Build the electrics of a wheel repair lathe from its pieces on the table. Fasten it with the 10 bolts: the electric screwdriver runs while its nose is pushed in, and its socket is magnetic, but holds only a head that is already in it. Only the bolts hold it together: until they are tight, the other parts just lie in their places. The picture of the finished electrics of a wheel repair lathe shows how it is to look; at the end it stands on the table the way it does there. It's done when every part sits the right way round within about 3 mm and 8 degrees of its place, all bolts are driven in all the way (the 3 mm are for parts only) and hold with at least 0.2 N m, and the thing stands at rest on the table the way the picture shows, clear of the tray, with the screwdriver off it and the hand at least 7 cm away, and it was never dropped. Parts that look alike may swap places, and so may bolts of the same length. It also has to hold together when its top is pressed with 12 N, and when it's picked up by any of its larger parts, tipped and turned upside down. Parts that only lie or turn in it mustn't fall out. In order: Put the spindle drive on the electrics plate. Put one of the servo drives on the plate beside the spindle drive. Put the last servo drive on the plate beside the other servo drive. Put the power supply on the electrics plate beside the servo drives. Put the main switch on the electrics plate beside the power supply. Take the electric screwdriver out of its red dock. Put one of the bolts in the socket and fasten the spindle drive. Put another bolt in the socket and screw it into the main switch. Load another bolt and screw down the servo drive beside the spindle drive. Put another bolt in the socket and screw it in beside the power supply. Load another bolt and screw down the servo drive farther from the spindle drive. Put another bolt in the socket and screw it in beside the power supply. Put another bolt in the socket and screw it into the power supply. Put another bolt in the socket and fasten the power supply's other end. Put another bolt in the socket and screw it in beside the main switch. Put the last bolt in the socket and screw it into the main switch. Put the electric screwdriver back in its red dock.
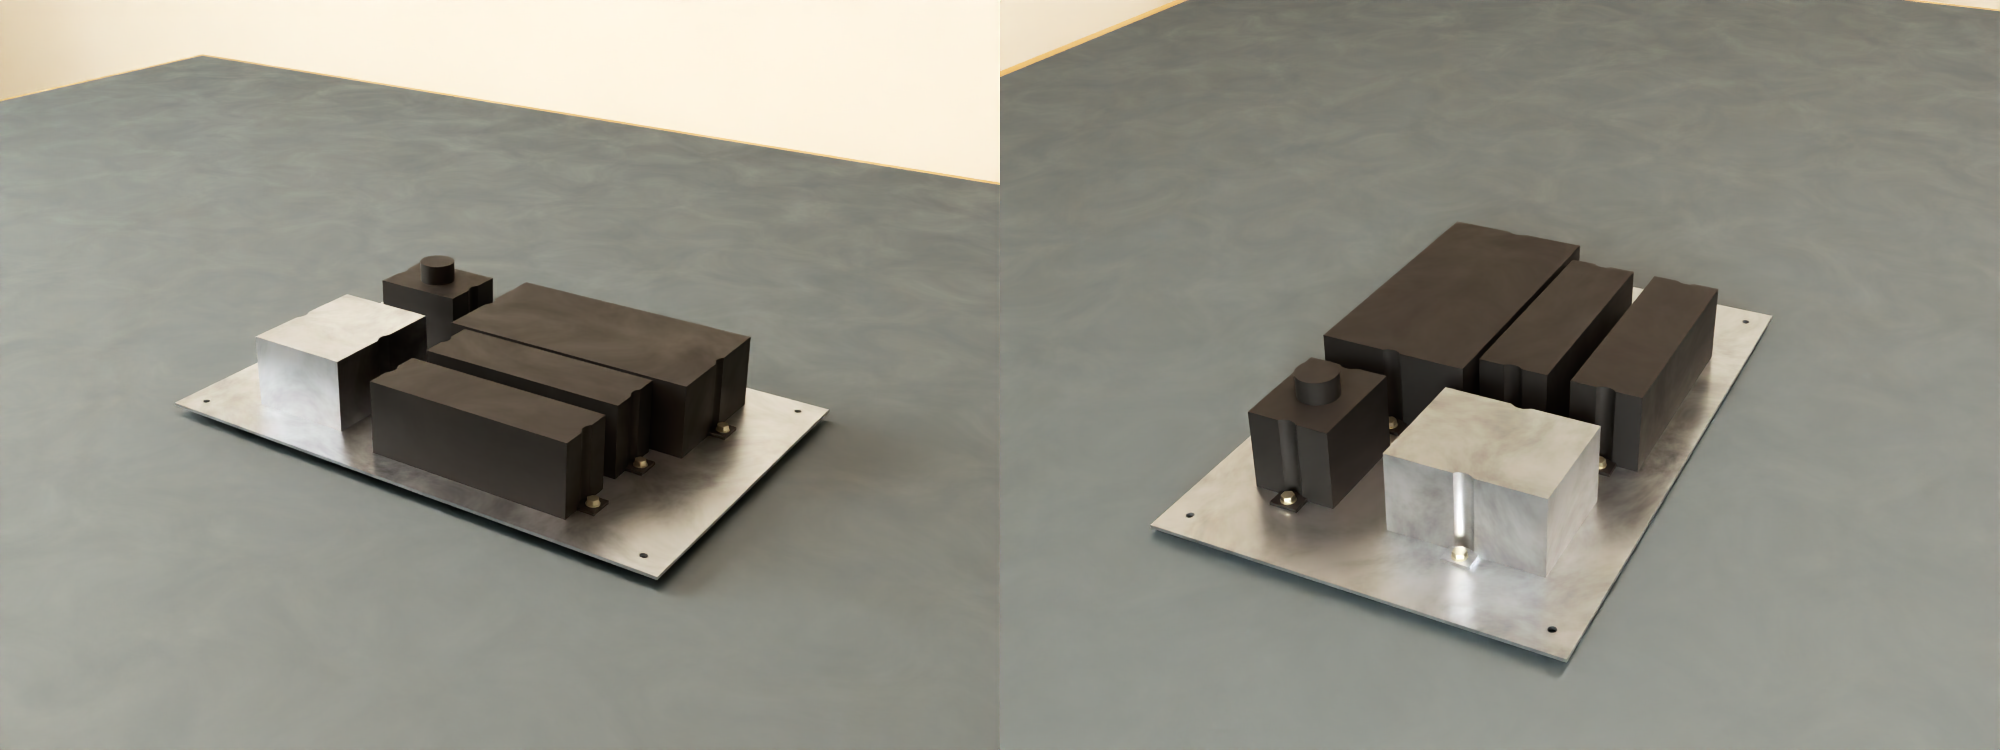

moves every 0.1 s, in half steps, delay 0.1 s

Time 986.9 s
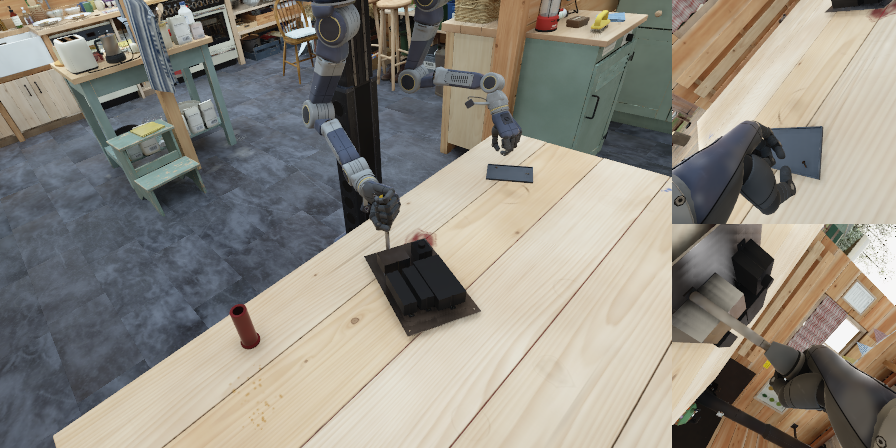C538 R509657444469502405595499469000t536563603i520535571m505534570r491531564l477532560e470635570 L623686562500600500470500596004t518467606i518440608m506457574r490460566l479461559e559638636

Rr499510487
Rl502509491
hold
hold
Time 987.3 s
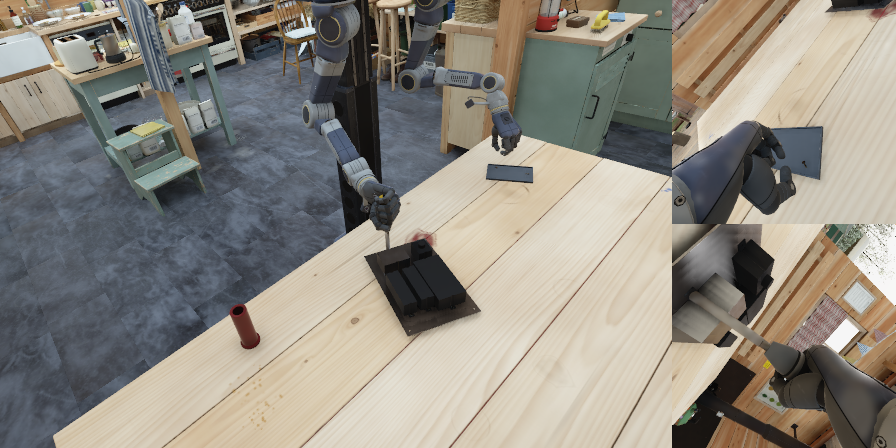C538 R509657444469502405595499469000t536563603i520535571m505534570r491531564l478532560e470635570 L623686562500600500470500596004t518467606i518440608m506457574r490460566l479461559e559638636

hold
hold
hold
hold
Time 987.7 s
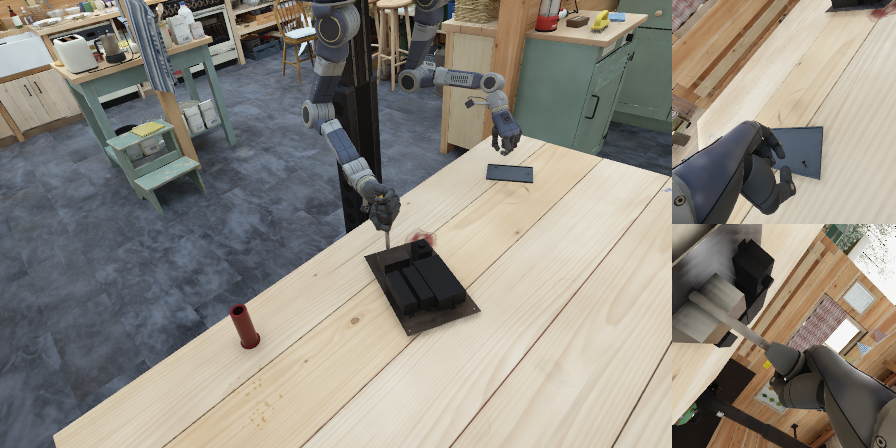C538 R509657444469502405595499469000t536563603i520535571m505534570r491531565l478532560e470635570 L623686562500600500470500596004t518467606i518440608m506457574r490460566l479461559e559638636

hold
hold
hold
Rm501510490
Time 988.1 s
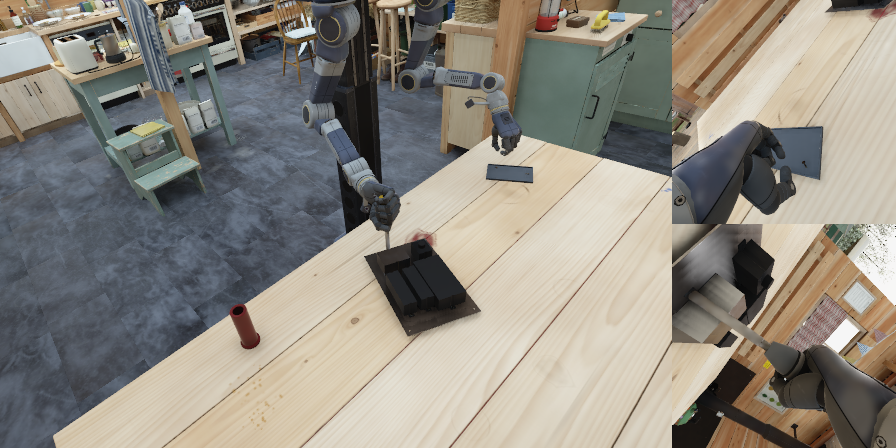C538 R509657444469502405595499469000t536563603i520535571m505534570r491531565l478532560e470635570 L623686562500600500470500596004t518467606i518440608m506457574r490460566l479461559e559638636

hold
hold
hold
hold
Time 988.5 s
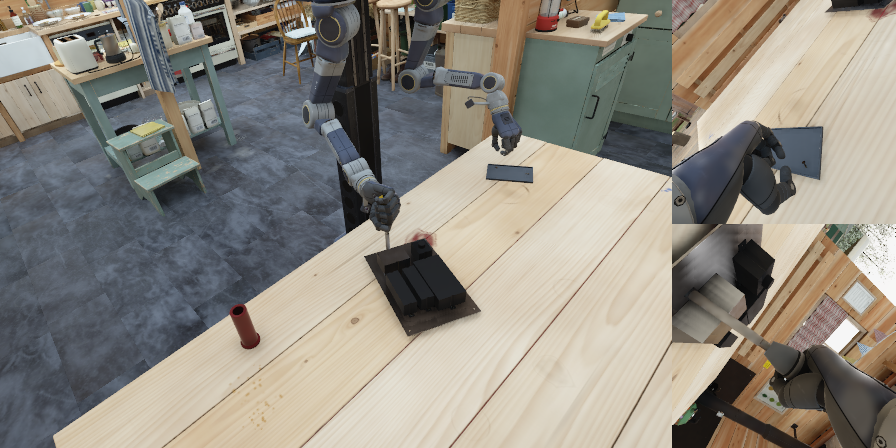C538 R509657444469502405595499469000t536563603i520535571m506534570r491531565l478532560e470635570 L623686562500600500470500596004t518467606i518440608m506457574r490460566l479461559e559638636

hold
Rm500509489
hold
Rr499509486
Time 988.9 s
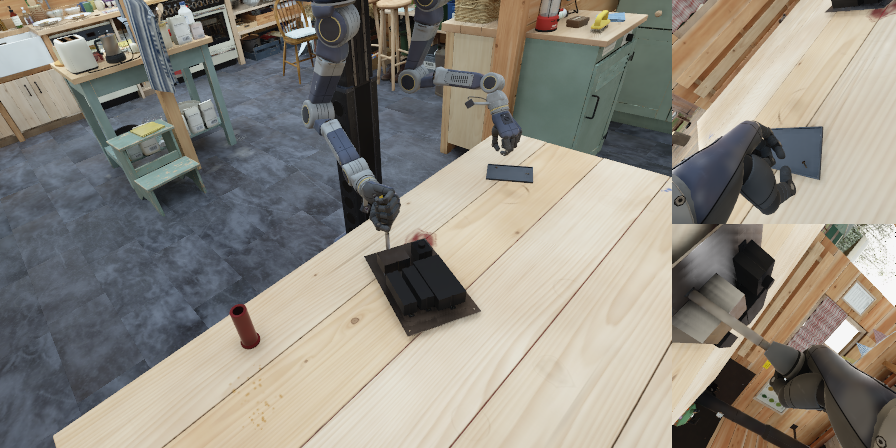C538 R509657444469502405595499469000t536563603i520535571m506534570r491531565l478532560e470635570 L623686562500600500470500596004t518467606i518440608m506457574r490460566l479461559e559638636

hold
hold
Rm499510489
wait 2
R501504503
R499496504
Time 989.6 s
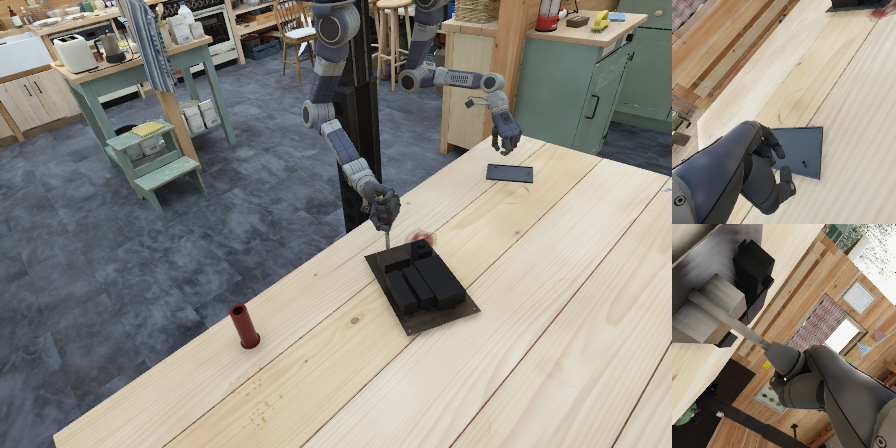C538 R509657444469502405595499469000t536563603i520535571m505534570r491531565l478532560e470635570 L623686562500600500470500596004t518467606i518440608m506457574r490460566l479461559e559638636

R499486504
R501476503
R499458504
R497450508m500510490
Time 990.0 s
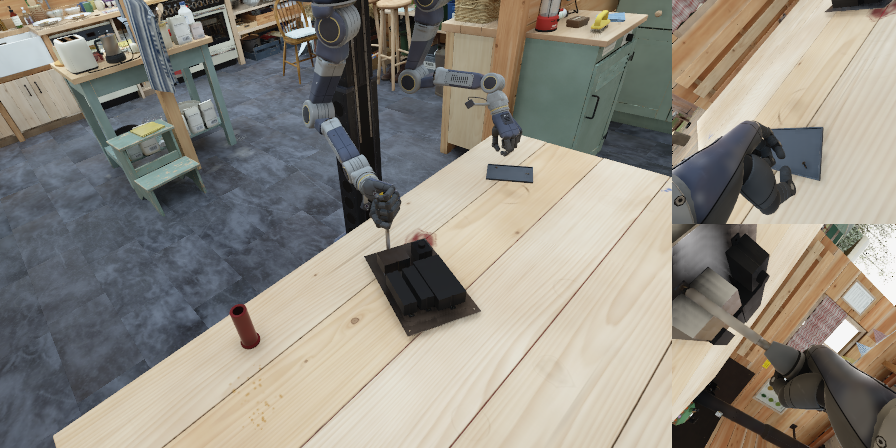C538 R509652444469502405595499469000t536563603i520535571m505534570r491531564l478532560e470635571 L623686561500600500470500596004t518467606i518440608m506457574r490460566l479461559e559638636

R498452506
R501456503
R499464502
R498470503
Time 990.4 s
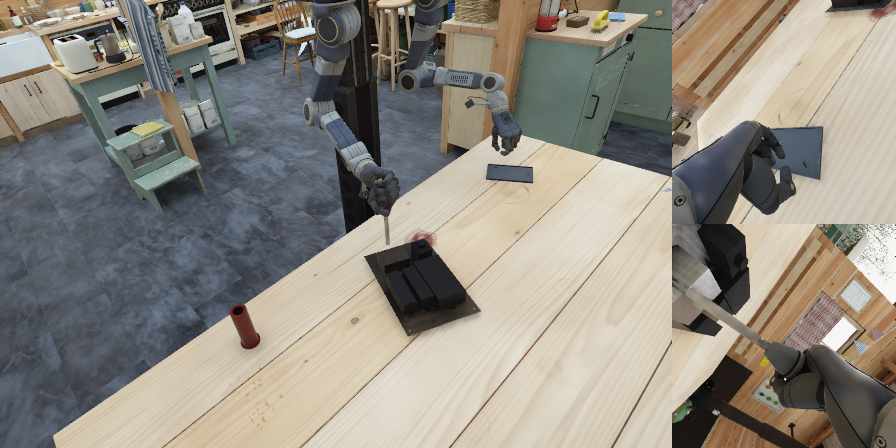C538 R509643445469502405595499469000t536563603i520535571m505534570r491531564l478532560e471635573 L623686561500600500470500596004t518467606i518440608m506457574r490460566l479461559e559638636

R497478505
R497484505
R498490503i502509487
R499492502
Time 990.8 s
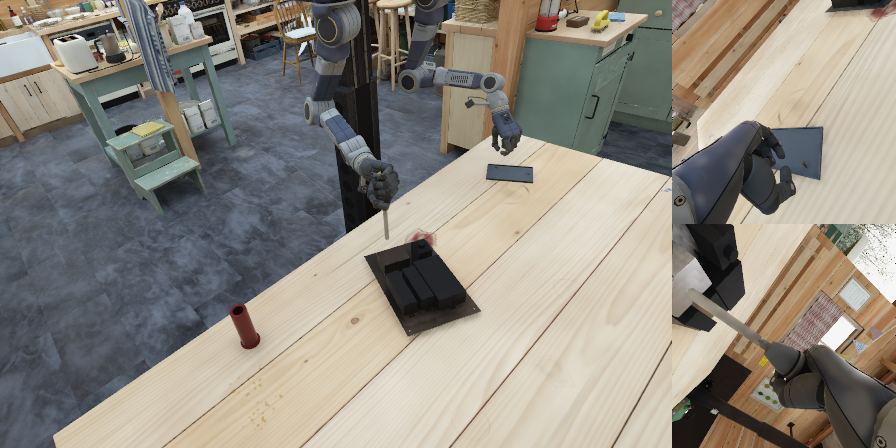C538 R509640445469502405595499469000t536563603i520535571m505534570r491531564l478532560e471634574 L623686561500600500470500596004t518467606i518440608m506457574r490460566l479461559e559638636

hold
Rr500510487
hold
hold
Rl501509492
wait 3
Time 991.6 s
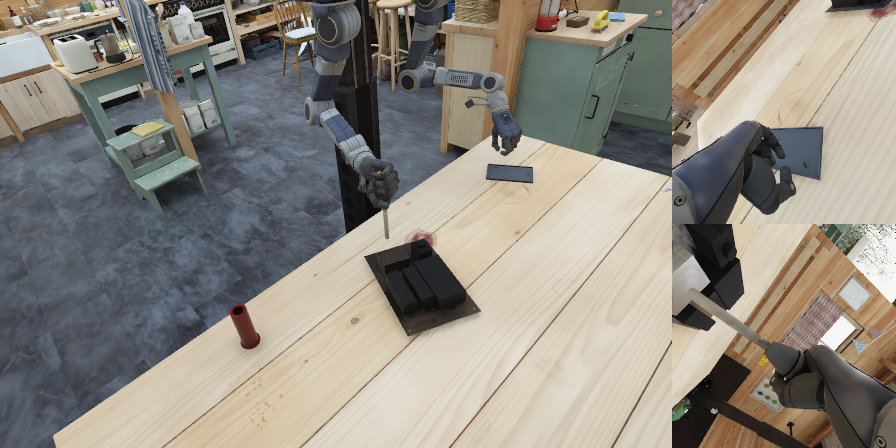C538 R509640445469502405595499469000t536563603i520535571m505534570r491531565l478532560e472634574 L623686561500600500470500596004t518467606i518440608m506457574r490460566l479461559e559638636

hold
hold
Ri501509486
hold
hold
Rm500509489r499509486
hold
hold
hold
hold
hold
hold
hold
hold
hold
hold
hold
hold
Rm500510490
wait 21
Rl501509491
hold
hold
hold
hold
hold
hold
hold
hold
hold
hold
hold
hold
Rm499509489
hold
hold
hold
Rl502509491
hold
hold
hold
Ri501509487
Rm500510490
hold
hold
hold
Rl501509492
hold
hold
hold
hold
hold
hold
hold
hold
hold
hold
hold
hold
hold
hold
hold
Rm500510489
hold
hold
hold
hold
hold
hold
hold
hold
hold
hold
hold
hold
hold
hold
hold
Rr499510487
hold
hold
hold
hold
Ri502509487
hold
hold
Rl501508491
hold
hold
hold
hold
Ri501509486
hold
hold
hold
Rr499509486
hold
Rl502509491
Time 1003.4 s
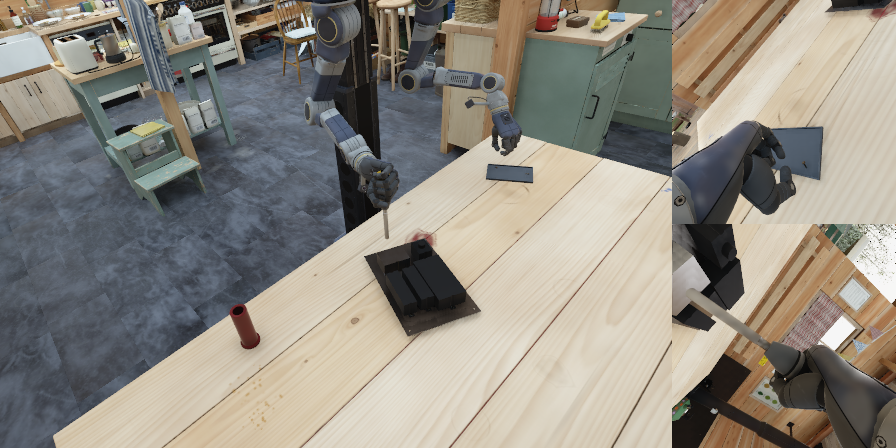C538 R509640445469502405595499469000t536563603i520535571m506534570r491531564l478532560e472634574 L623686561500600500470500596004t518467606i518440608m506457574r490460566l479461559e559638636

hold
Rm500510490
hold
hold
hold
hold
hold
Rl501509492
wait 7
L499504502
Rr500510487 L499518504500502500500t500496499i500504499m500500499r500500499l500500499
L499534504500504500500t500491496i501508496m500500497r500500497l500500498
L501546503498504499500t502485492i503514492m500500497l500500497
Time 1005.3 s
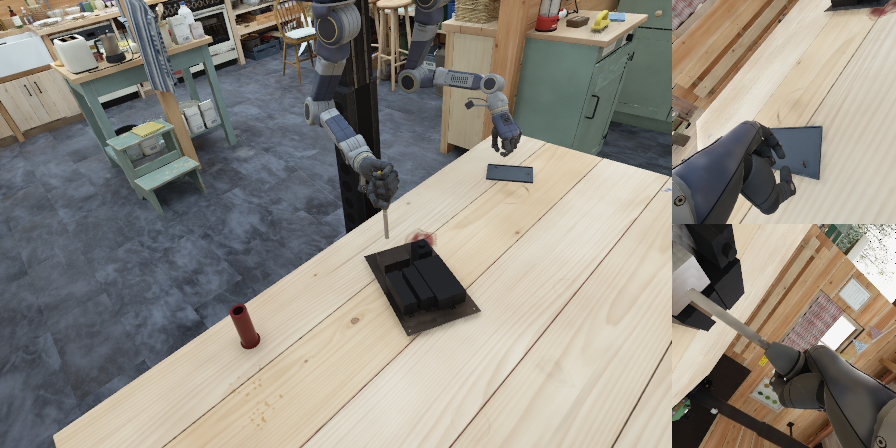C538 R509640445469502405595499469000t536563603i520535571m506534570r491531565l478532560e472634574 L623688562500600501471499596000t518465606i518442607m506457573r490460566l479461559e559638635

L500548500498504499500t502486492i503513492m500500497r500500497
L502538501500504500500t502485491i503513492m500500497r500500497l501499498
L501526503t502484490i503514492m500500497r500500497l501499498
L496516502t503483489i504516491m500500497r500500497l500499498
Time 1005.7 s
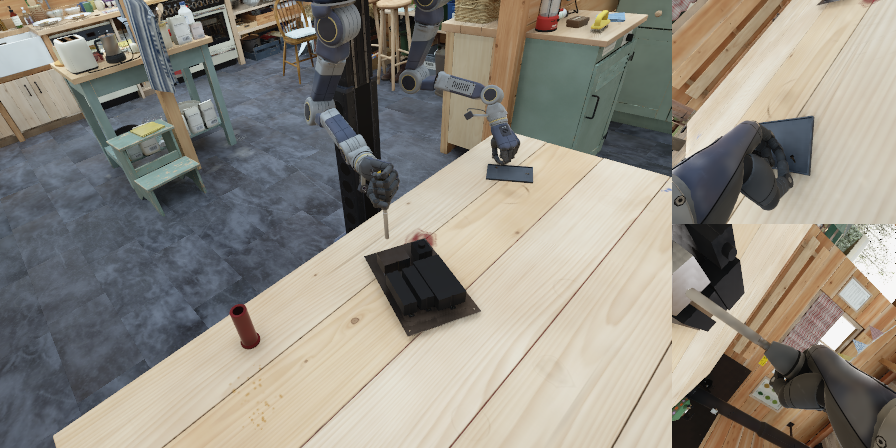C538 R509640445469502405595499469000t536563603i520535571m506534570r491531565l478532560e472634574 L623698561500600500474500597000t518458604i519447605m507457569r490460562l479460556e560639635

L493508503501504498500t503482487i504517489m500500497r500500497l500500498
L493502500500510500500t503481486i504518488m500500497r500499497l500500498
L494500498500518500500t503480486m500500497r500499497l500499498
L495500497500528500500i504518487m500499498l500499498
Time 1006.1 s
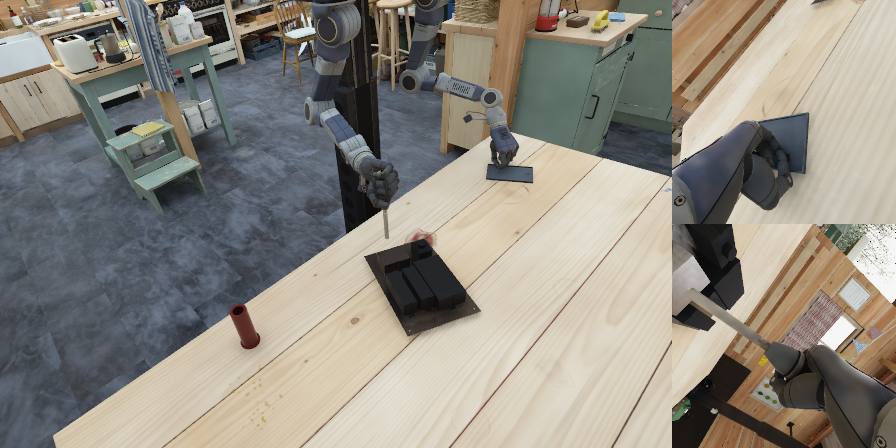C538 R509640445469502405595499469000t536563603i520535571m506534570r491531565l478532560e472634574 L622699561500600500479500598000t518458605i519448606m507457565r490459558l479459553e561639634

R501498503 L495500497500536500500t503479485m500499498r500499498
Rr499509486 L497500498500538500500i504519486m500499499r500499499
L496500499500536500500m500499499r500499499
L494498501499536502500r500498499
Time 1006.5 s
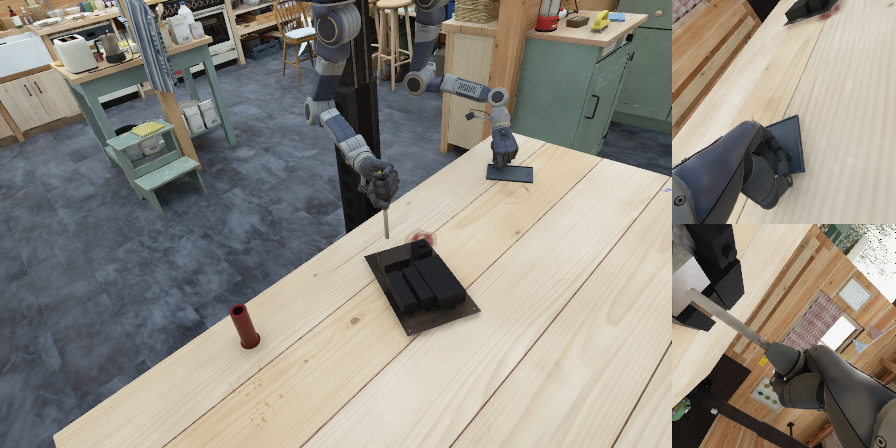C538 R509640445469502405595499469000t536563603i520535571m506534570r491531565l478532560e472634574 L621699560501600501506499600000t518458606i519448607m507456563r490458556l478458551e565640630

L494498501499536502500t504479484
L496498499500536500500
L497498501500536500500
L496494502500530500500
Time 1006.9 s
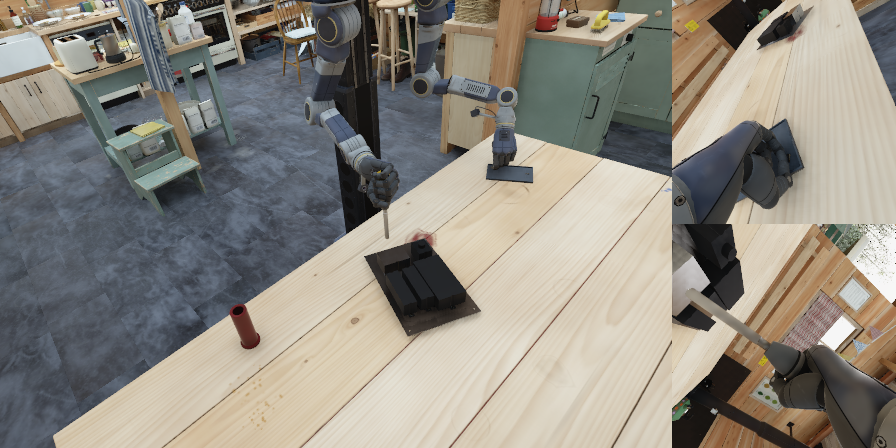C538 R509640445469502405595499469000t536563603i520535571m506534570r491531565l478532560e472634574 L620699560501600500533500594000t518458606i519448607m507455563r490457556l478458551e571640625

L497486501500522500500t503480485
L497472501t502486490i503513491m500501503r500502502l500500501
L499458502t500499497i500501498m500501506r500502504l501502506
L499456502t500506501i499494501m500502509r500502509l501502507
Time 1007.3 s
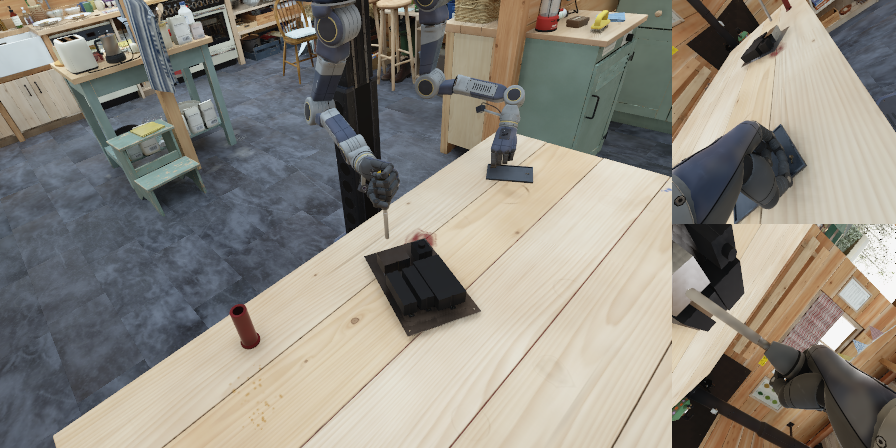C538 R509640445469502405595499469000t536563603i520535571m506534570r491531565l478532560e472634574 L620696560501600500545500589000t518458606i519448607m507455563r490457556l478458551e573640624

L500462500t500507501i499493501m500500508
Rm499509489 L500470500t500506501i499494501l500501503
L499478502t500504500i500496500m499500502r500500502
L501486503t500502500i500498500m499500501l500500501
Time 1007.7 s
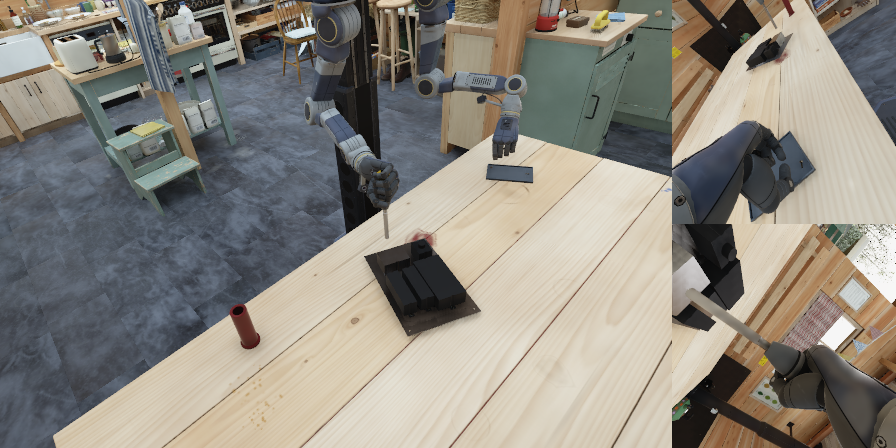C538 R509640445469502405595499469000t536563603i520535571m505534570r491531565l478532560e472634574 L620687560501600500545499589001t518464606i518441608m507456573r490459565l479461559e573640624

L501490503
L499492502
hold
Ri501509487
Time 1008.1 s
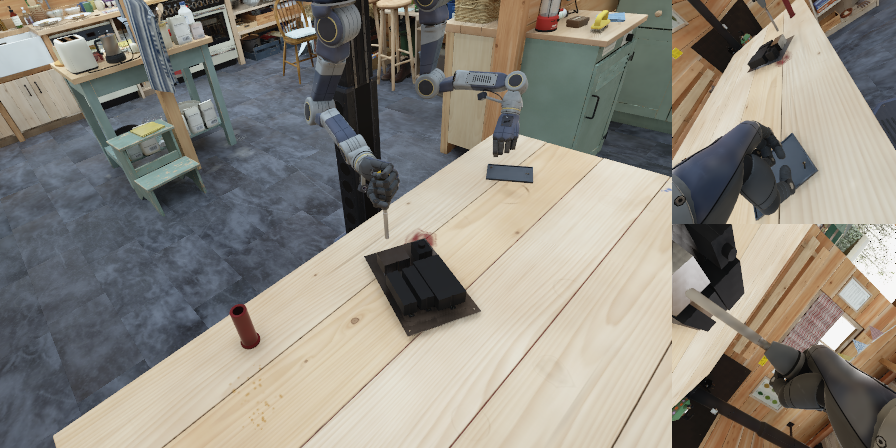C538 R509640445469502405595499469000t536563603i520535571m505534570r491531565l478532560e472634574 L620685560500600500545499589003t518466606i518440608m506457574r490459566l479461560e573640624

hold
Rm500510490
hold
hold
Ri502509487
hold
hold
hold
hold
hold
hold
hold
hold
Ri501509487
hold
hold
hold
Rm500509489l501509491
hold
hold
hold
hold
hold
hold
hold
hold
Rm500510490
hold
Rl502509491
hold
hold
hold
hold
hold
hold
hold
hold
Rl501509492
hold
hold
hold
hold
hold
Ri501509486
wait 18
L501498503500502500500
L506498499500510500500
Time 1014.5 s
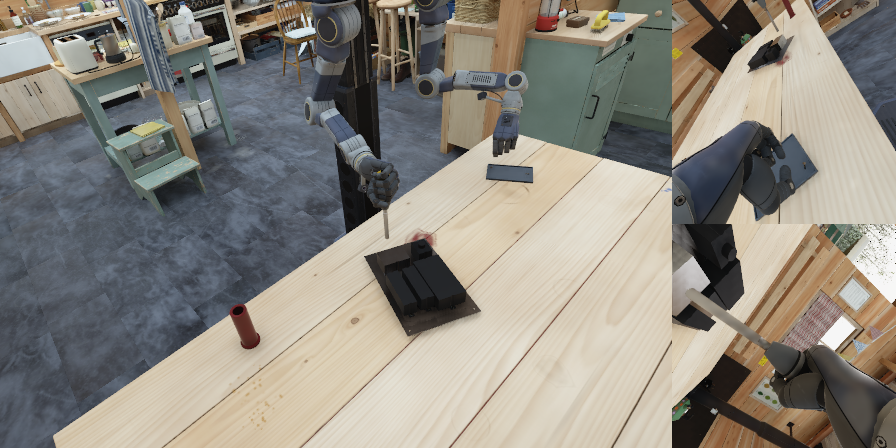C538 R509640445469502405595499469000t536563603i520535571m506534570r491531565l478532560e472634574 L620685560500600500545499589003t518466606i518440608m506457574r490459566l479461560e573640624

L512500496498520499500
L518500495498528499500
Rm499509489 L522500495500532500500
L525500495500534500500
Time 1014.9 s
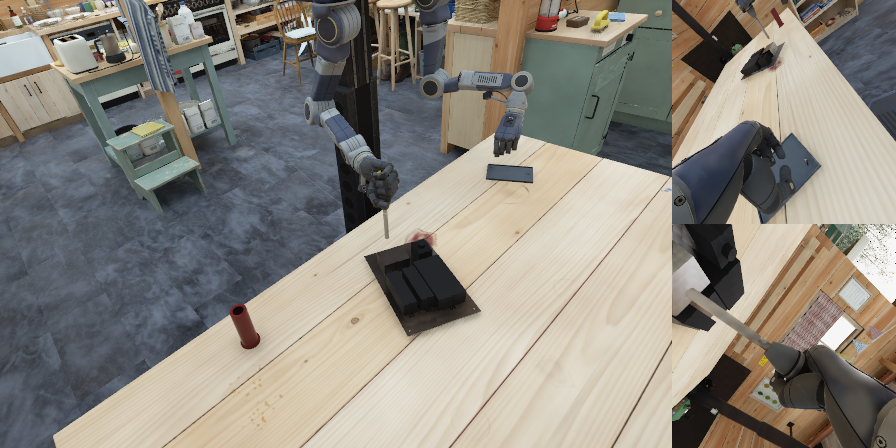C538 R509640445469502405595499469000t536563603i520535571m506534570r491531565l478532560e472634574 L623686558501600500559500581003t518466606i518440608m506457574r490459566l479461560e580640618

Ri502509487 L525500495500534500500
L523500494500532500500
L522500493500532500500
L522500493500534500500
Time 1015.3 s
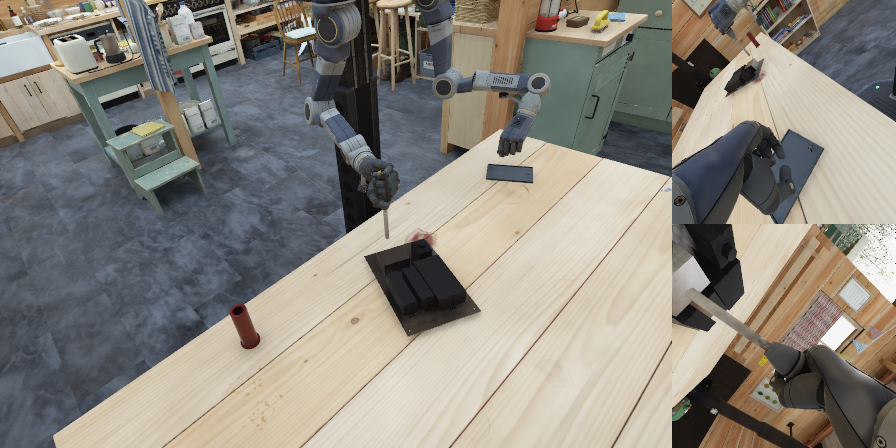C538 R509640445469502405595499469000t536563603i520535571m505534570r491531565l478532560e472634574 L628686557501600500578500563003t518466606i518440608m506457574r490459566l479461560e590637611

Rm500510489 L523500494500534500500
L523500494500532500500
L523500494500532500500
L522500493500534500500
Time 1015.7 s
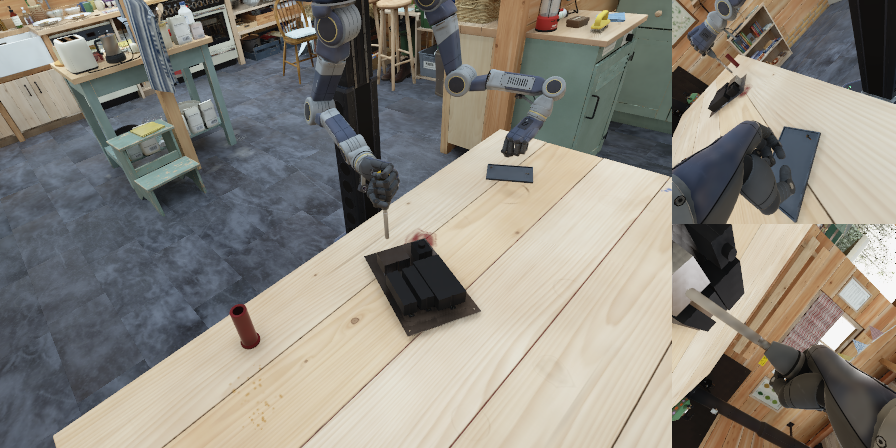C538 R509640445469502405595499469000t536563603i520535571m505534570r491531565l478532560e471634574 L634686555500600500591500541003t518466606i518440608m506457574r490459566l479461560e600633605

L522500493500532500500
L519498493500528500500
Rm500510490 L515498495500524500500
L511498498500518500500
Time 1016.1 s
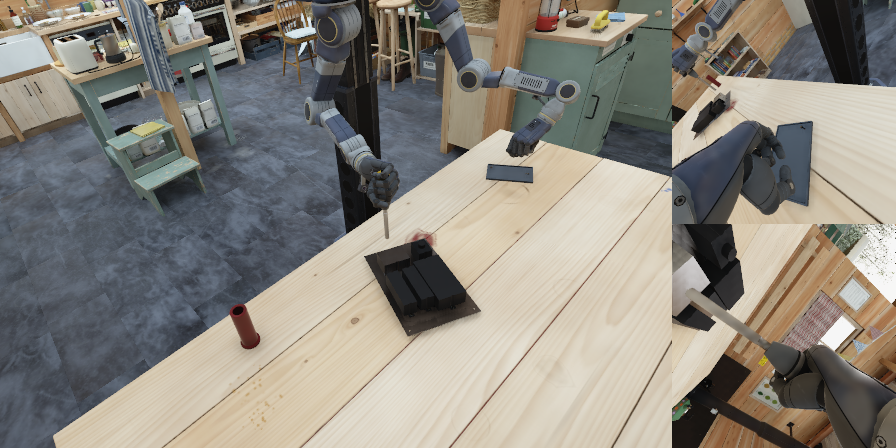C538 R509640445469502405595499469000t536563603i520535571m505534570r491531565l478532560e471634574 L638686553500600500598500519003t518466606i518440608m506457574r490459566l479461560e608628600

L508500498498512499500
L506500499498508499500
Ri501509486 L503500499500506500500
hold
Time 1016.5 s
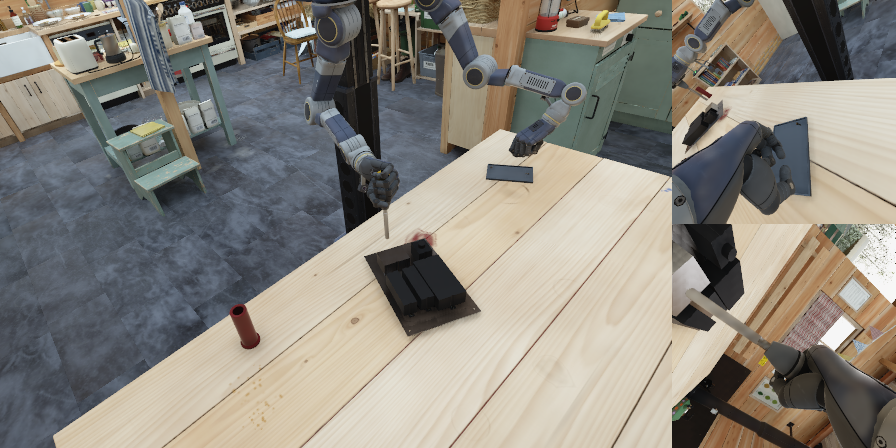C538 R509640445469502405595499469000t536563603i520535571m505534570r491531565l478532560e471634574 L640687552500600499599500510003t518466606i518440608m506457574r490459566l479461560e610625598

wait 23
Rm500509489
hold
hold
hold
Rl501508491
hold
hold
hold
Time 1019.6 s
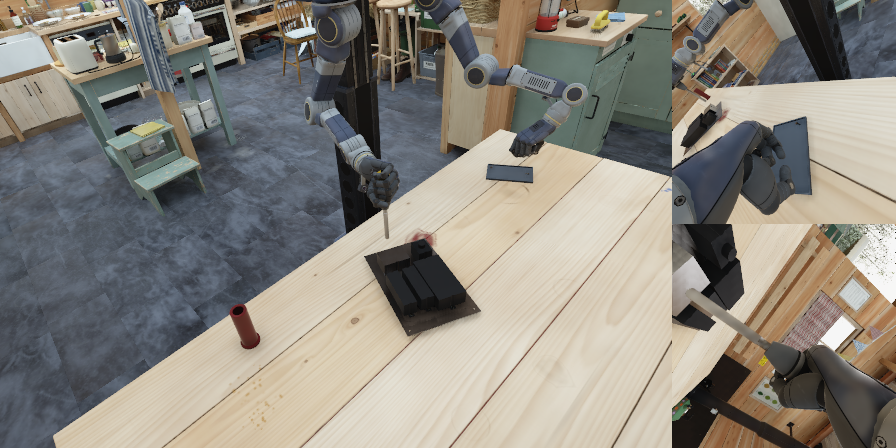C538 R509640445469502405595499469000t536563603i520535571m506534570r491531564l478532560e471634574 L640687552500600500600500510003t518466606i518440608m506457574r490459566l479461560e610625598

Ri501509487
Rm500510490
hold
Rl501509492
hold
hold
hold
Rr500510487
hold
hold
Rr499510487
hold
hold
hold
Rl502509491
Rm499510490
hold
hold
hold
hold
hold
hold
hold
Rm500510489
Ri502509487
hold
Rl501509492
hold
hold
hold
hold
hold
hold
hold
hold
Ri501509486r499509486
hold
hold
hold
hold
Rm500510489
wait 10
L502498501499498497500
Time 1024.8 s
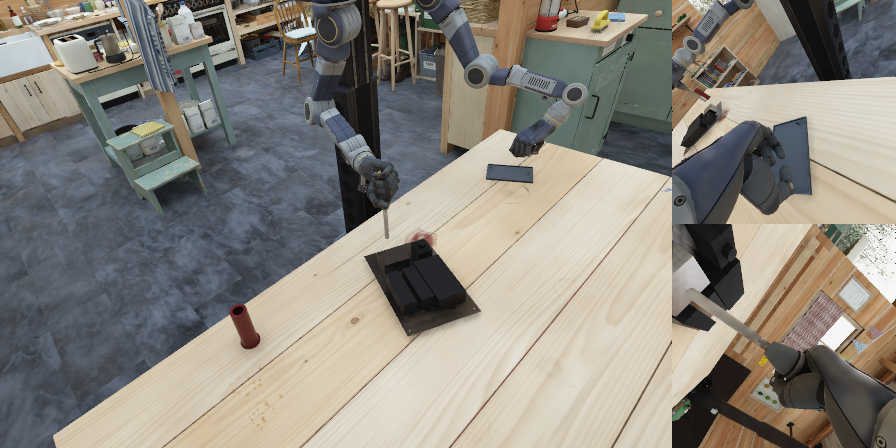C538 R509640445469502405595499469000t536563603i520535571m505534570r491531565l478532560e471634574 L640687552500600500600500510003t518466606i518440608m506457574r490459566l479461560e610625598

Rl501508491 L508498495498488492500
L514498493498478489500
L519500489496470488500
L522500488495466485500
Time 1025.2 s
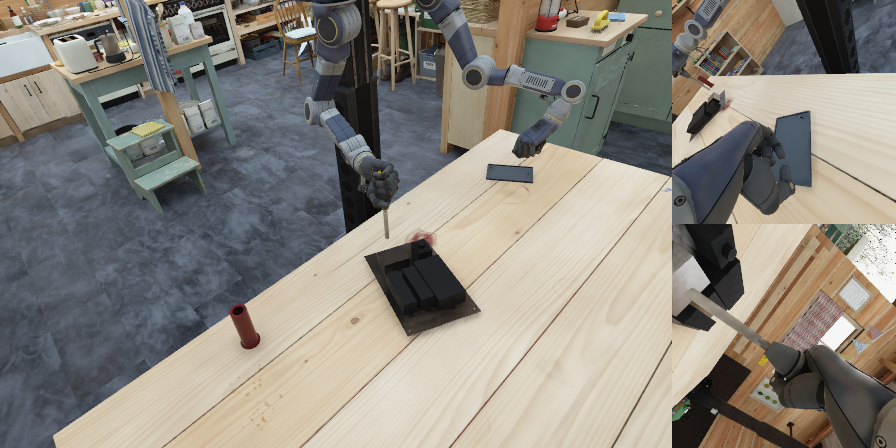C538 R509640445469502405595499469000t536563603i520535571m505534570r491531564l478532560e471634574 L644687550507600499597493524003t518466606i518440608m506457574r490459566l479461560e608627600

Rm500510490 L523498486495466482500
L520498487495466482500
L517498489494466484500
L514498493494466484500
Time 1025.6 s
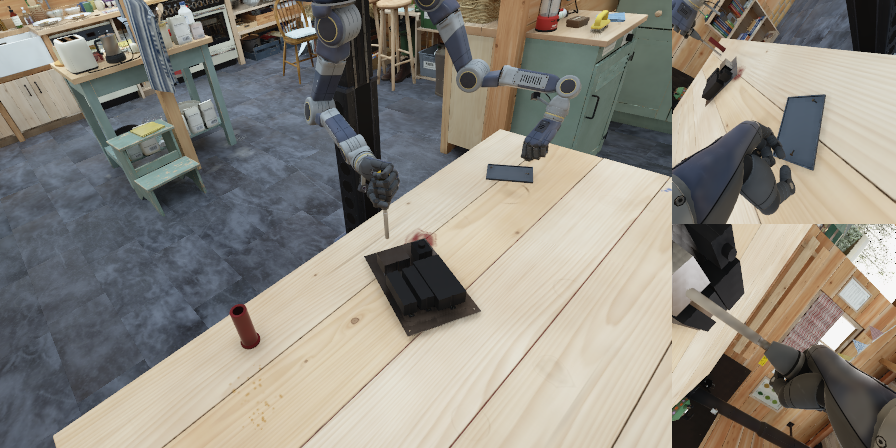C538 R509640445469502405595499469000t536563603i520535571m506534570r491531564l478532560e471634574 L648686547519598499587484546003t518466606i518440608m506457574r490459566l479461560e605630602

L512496493495466485500
L510496495496466488500
Ri501509487l502509492 L510496499497464493500
L508494503496464499500
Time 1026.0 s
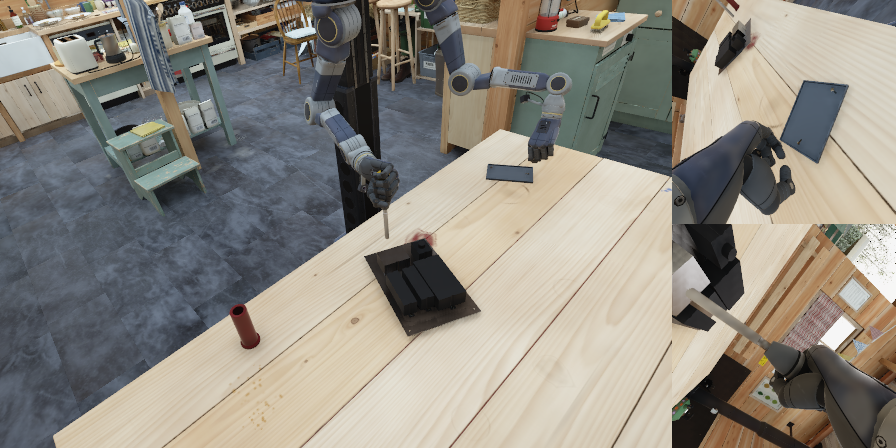C538 R509640445469502405595499469000t536563603i520535571m506534570r491531564l478532560e471634574 L652686546528596503568478570003t518466606i518440608m506457574r490459566l479461560e598634606

L503492507496464502500
L498490513496462502500
L496488517497462501500
L491488518498464503500
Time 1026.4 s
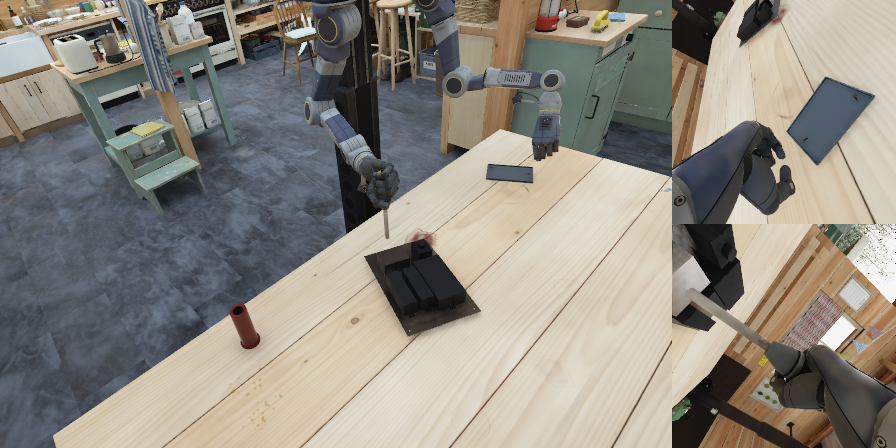C538 R509640445469502405595499469000t536563603i520535571m506534570r491531564l478532560e472634574 L652684548525596508545481587003t518466606i518440608m506457574r490459566l479461560e593636609

L487488520497464505500
L486486525500464507500
L483482530501464510500
L480480530500464512500
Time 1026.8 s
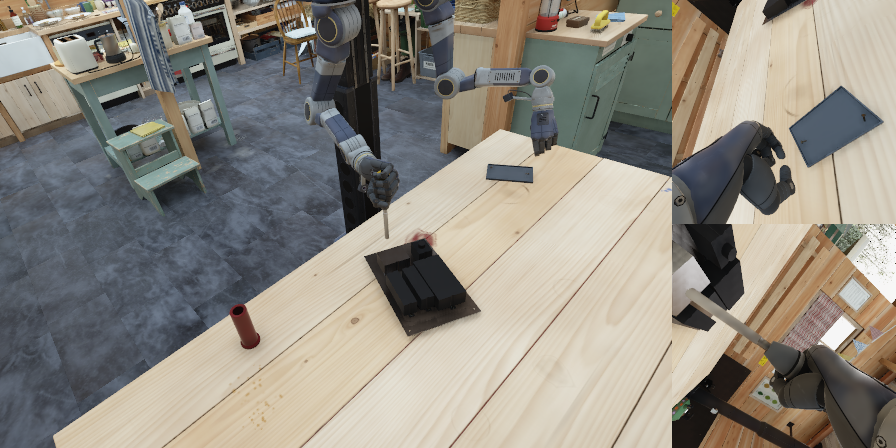C538 R509640445469502405595499469000t536563603i520535571m506534570r491531565l478532560e472634574 L649681553517598513521484597003t518466606i518440608m506457574r490459566l479461560e587638613

L478480531500464512500
L481478528500464512500
L486474529498464511500
L490474527496466507500
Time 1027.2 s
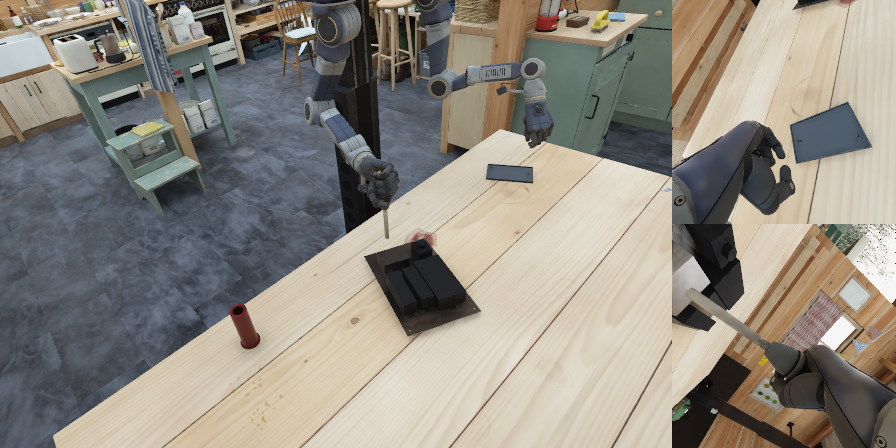C538 R509640445469502405595499469000t536563603i520535571m506534570r491531565l478532560e472634574 L644676559505599515495486599003t518466606i518440608m506457574r490459566l479461560e581640617

L494474524492466502500
Rr500510486 L497472522488464500500
L500470519488464500500
L502470516488466500500
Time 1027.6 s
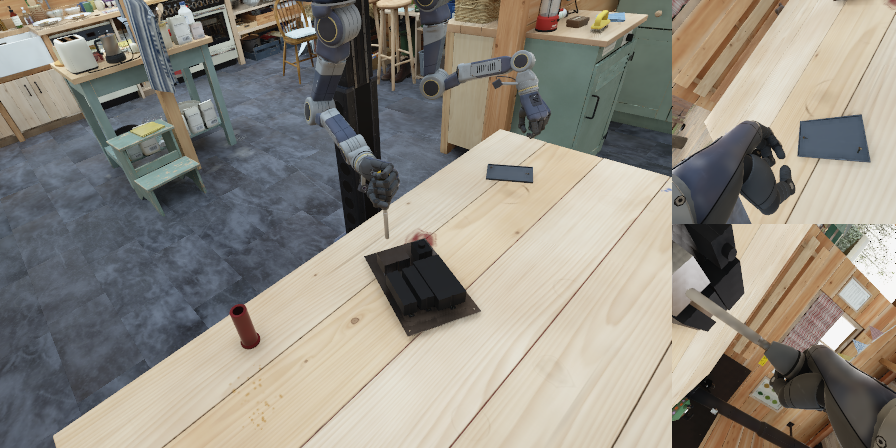C538 R509640445469502405595499469000t536563603i520535571m506534570r491531564l478532560e472634574 L643671563501600509471492596003t518466606i518440608m506457574r490459566l479461560e576640620

L502474516491472499500
L503480514493478500500
L502486511496482499500
Rl501509492 L502490511496488499500
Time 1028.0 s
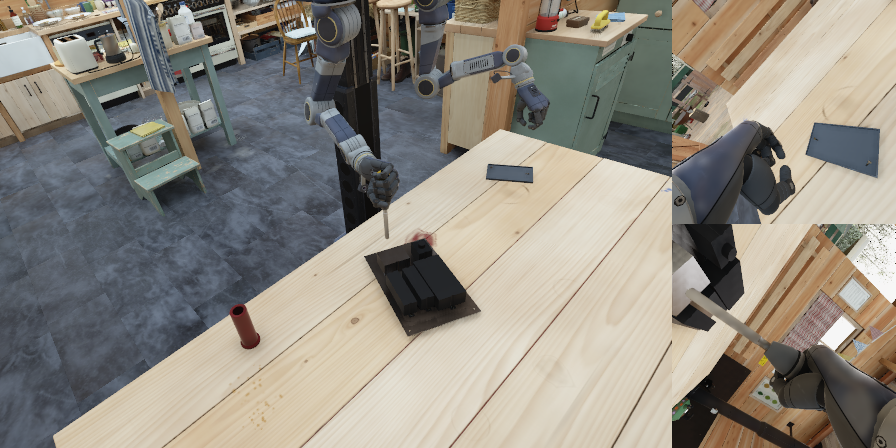C538 R509640445469502405595499469000t536563603i520535571m506534570r491531564l478532560e472634574 L644665566500600502451498587003t518466606i518440608m506457574r490459566l479461560e571640624

L500492507497492501500
hold
L498498503500498500500
L499498504498498499500
